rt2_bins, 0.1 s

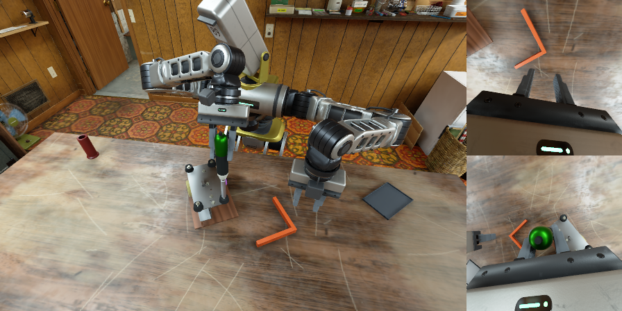R 474 59 284, 45 8 -89, 18 -98 0, 31. L 460 280 171, 0 0 -100, 0 100 0, 39. Base. Camera 822 219 635, -69 -26 -68, -34 94 -1

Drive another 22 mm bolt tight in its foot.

0 128 128 128 128 128 128 254 128 128 128 128 128 128 165 128 128 128
